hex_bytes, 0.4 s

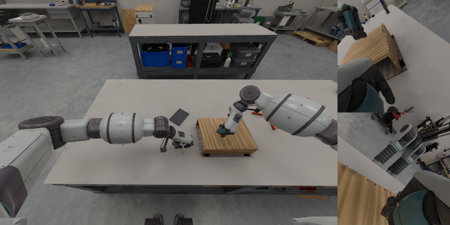R 289 582 341, -38 91 15, -41 -2 -91, 0, tips 47 79 126, 30 52 79, 8 50 81. L 88 677 286, 4 100 0, -99 4 -13, 0, tips 24 -44 133, 27 -73 135, 9 -55 93. Base. Head 0 50. Camera 712, 0 77 64, 100 0 0

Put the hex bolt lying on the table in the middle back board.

800800800800800800FFF8008008008008008008008008008AE8259417FB7F6757FFF800800800800800800800800800800800800800800
